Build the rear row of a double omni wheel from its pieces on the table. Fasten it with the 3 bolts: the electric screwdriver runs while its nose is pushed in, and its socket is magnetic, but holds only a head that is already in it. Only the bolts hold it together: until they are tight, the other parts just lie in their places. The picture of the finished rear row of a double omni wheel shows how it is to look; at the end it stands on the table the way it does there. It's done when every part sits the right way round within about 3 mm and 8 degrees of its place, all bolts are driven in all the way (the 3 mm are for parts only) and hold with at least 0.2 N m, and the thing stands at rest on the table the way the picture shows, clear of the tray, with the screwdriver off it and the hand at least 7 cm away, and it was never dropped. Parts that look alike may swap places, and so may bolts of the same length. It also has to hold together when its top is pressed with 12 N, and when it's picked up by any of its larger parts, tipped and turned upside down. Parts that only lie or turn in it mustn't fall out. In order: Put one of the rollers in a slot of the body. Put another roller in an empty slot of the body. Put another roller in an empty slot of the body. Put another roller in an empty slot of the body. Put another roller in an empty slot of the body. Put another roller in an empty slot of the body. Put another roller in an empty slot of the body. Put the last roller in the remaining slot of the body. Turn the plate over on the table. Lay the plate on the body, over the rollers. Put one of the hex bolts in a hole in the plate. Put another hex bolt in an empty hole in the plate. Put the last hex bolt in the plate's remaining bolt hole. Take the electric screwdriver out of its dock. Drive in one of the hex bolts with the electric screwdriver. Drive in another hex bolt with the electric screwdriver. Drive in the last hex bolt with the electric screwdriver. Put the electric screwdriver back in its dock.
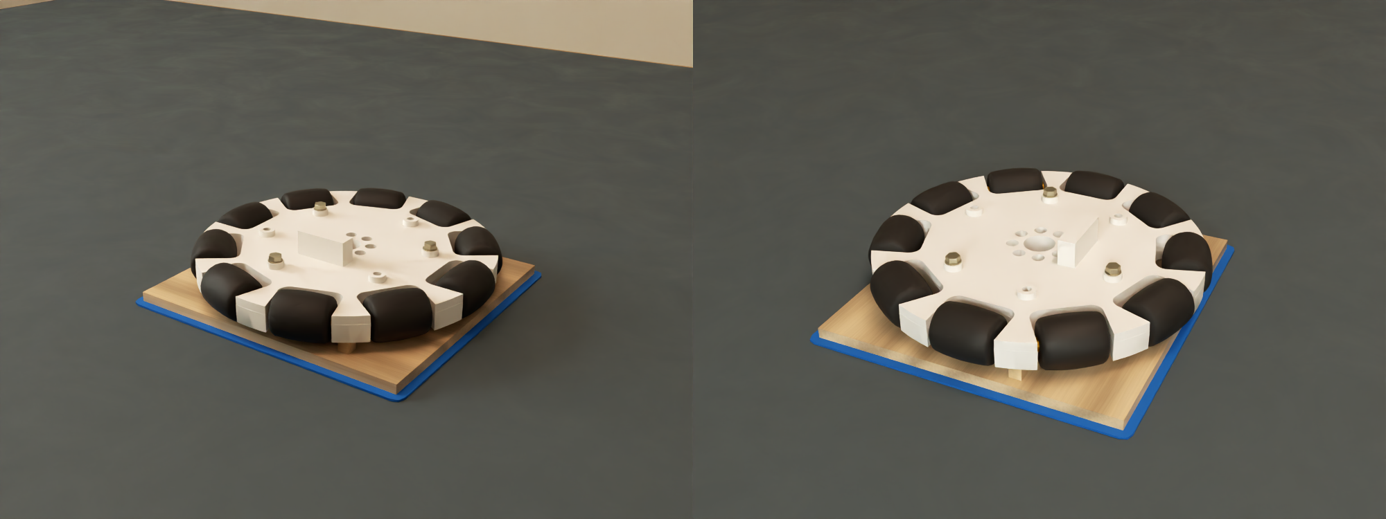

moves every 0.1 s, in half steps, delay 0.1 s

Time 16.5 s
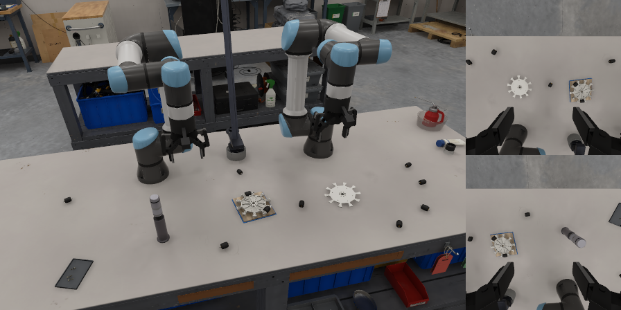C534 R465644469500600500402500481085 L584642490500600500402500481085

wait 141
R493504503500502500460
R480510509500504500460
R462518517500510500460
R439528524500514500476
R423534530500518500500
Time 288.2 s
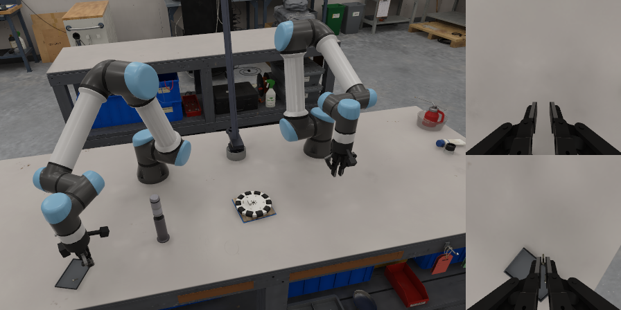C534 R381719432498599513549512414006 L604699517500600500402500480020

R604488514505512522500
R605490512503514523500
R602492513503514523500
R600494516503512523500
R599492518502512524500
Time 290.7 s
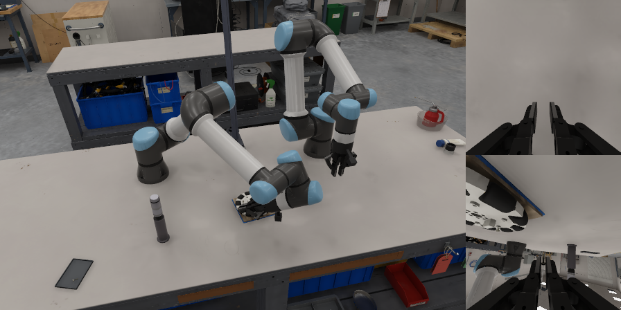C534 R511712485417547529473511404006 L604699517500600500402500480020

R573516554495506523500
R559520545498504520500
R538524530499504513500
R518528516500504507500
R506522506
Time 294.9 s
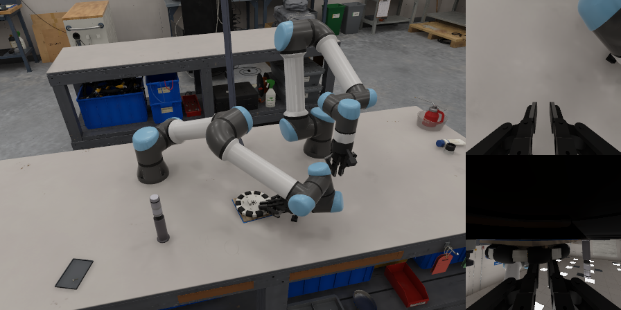C534 R528723498410531531467500406013 L604699517500600500402500480020

R503492499
R504492500
R504490500
R504490500
R503490499
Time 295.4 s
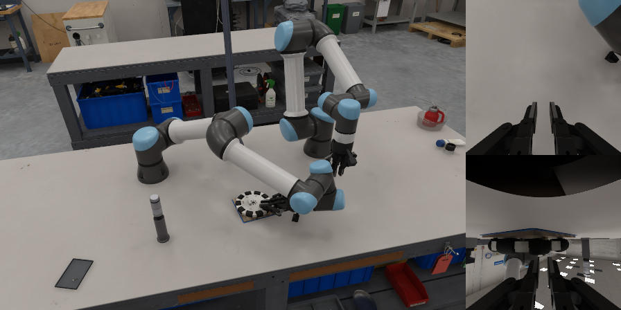C534 R530720498410532531467500406013 L604699517500600500402500480020

R503492499
R503490499
R503490499
R504490498
R503492499
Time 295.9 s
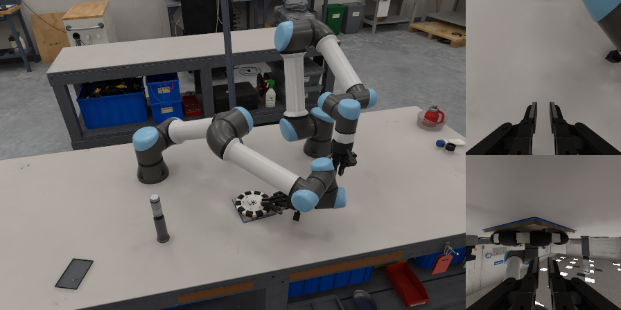C534 R530718498410532531467500406013 L604699517500600500402500480020

R502494501
hold
hold
R500500500
hold
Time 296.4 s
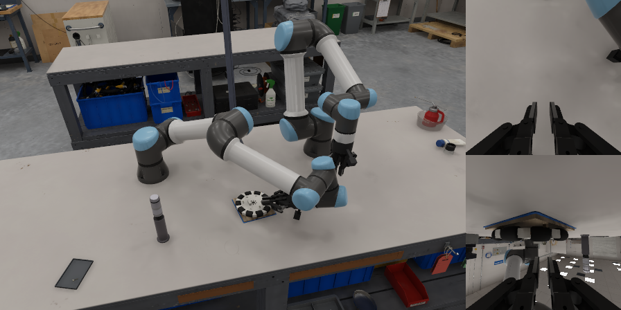C534 R531716498410532531467500406013 L604699517500600500402500480020

hold
hold
hold
hold
hold
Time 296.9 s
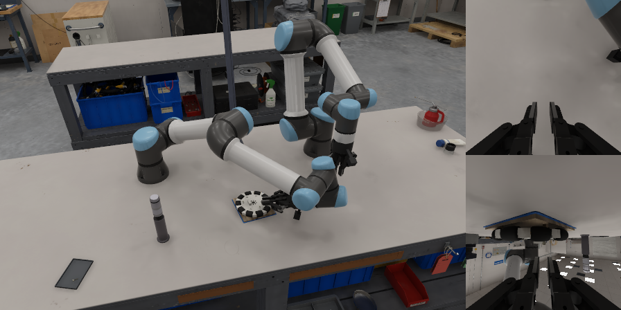C534 R531716498410531531467500406013 L604699517500600500402500480020

hold
hold
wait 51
R498494496
R494486491502500497500
R480480479503498490500
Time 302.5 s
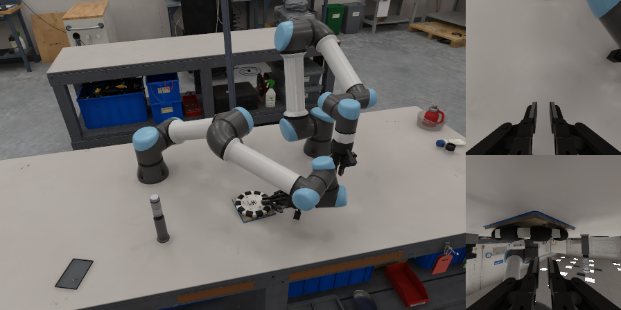C534 R531716498410531531467500406013 L604699517500600500402500480020

R457478460505498484500
R437484446506496478500
R427490439507496476500
R423494437507494474500
R423498434507494474500
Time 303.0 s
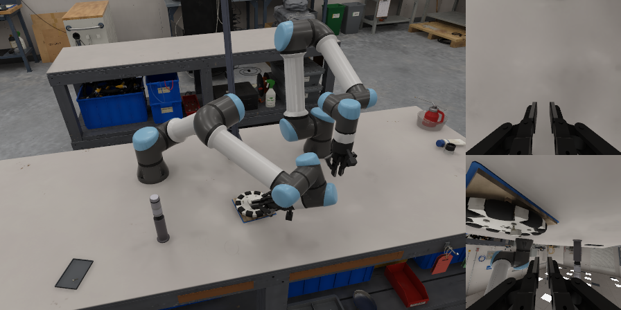C534 R518712486415542531470510405013 L605699517499600500402499480020

R423498434507492474500
R422500436505492473500
R421498438505490473500
R416500435505490473500
R416500435504490474500
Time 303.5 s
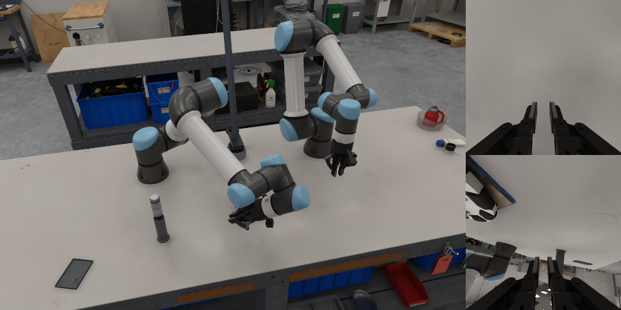C534 R496712469425559530480523405013 L604699517499600500402499480020

R417500440504490474500
R418500446504490474500
R413502447502488473500
R413504450502488473500
R409502449502488473500
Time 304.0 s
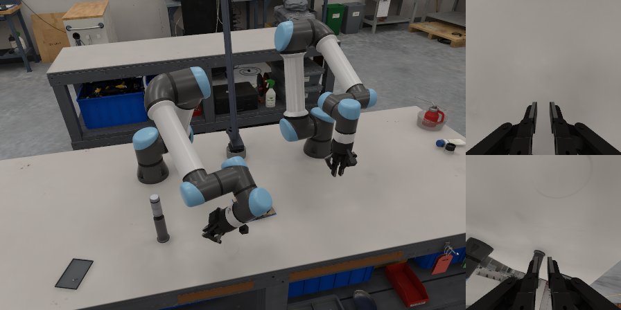C534 R473712453439574527495530405013 L604699517499600500402499480020

R410504452503488476500
R409506457503488476500
R404508461501488475500
R401506463499486474500
R400508468499486474500
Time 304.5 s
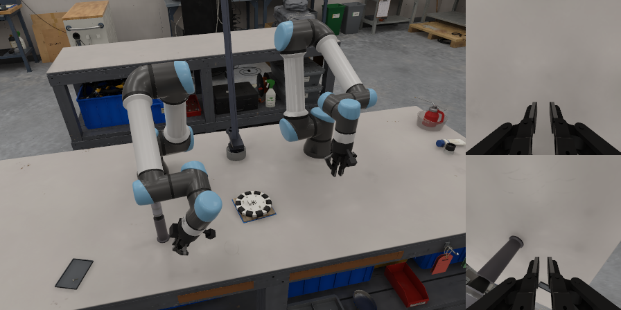C534 R447714441455586524512533406013 L604699517499600500402499480020

R399508469500486477500
R403506474499488478500
R401504478498488476500
R404500481498486476500
R400502479497486477500
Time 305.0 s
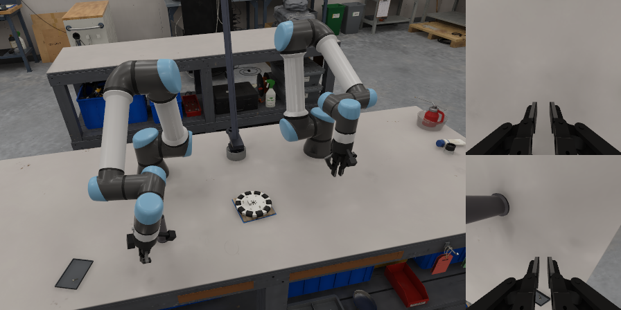C534 R420716433474594520531528409013 L604699517499600500402499480020

R400504479497486477500
R400506479497486477500
R399508481496486479500
R398510480495486478500
R402510480495488478500
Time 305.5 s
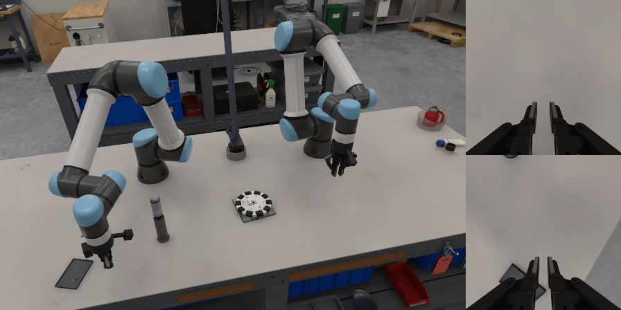C534 R393717428493599516548517414013 L604699517499600500402499480020

R401512482495488478500
R412512484495488481500
R424510487496490484500
R443510489496492488500
R464512494497496493500
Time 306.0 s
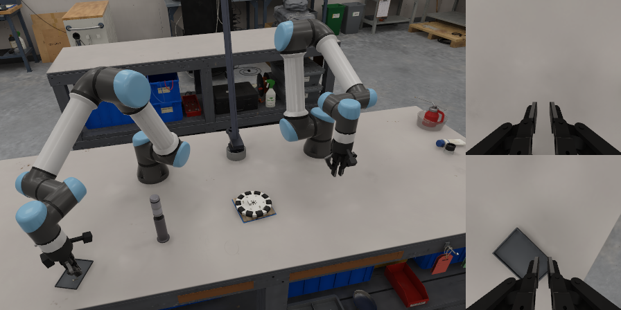C534 R369720423510599511559503419013 L604699517499600500402499480020

R482512499499498497500
R495506501
hold
R500500500
hold
hold
